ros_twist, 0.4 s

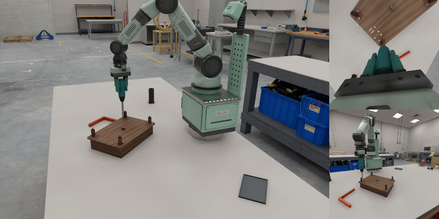R 418 -203 240, 0 0 -100, 98 19 0, 36. Camera 673 1123 659, -33 -87 -37, -94 35 1

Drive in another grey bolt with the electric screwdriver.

twist: {linear: {x: 0.000, y: 0.000, z: -0.020}, angular: {x: 0.00, y: 0.00, z: 0.00}}
gripper: {position: 0.000}
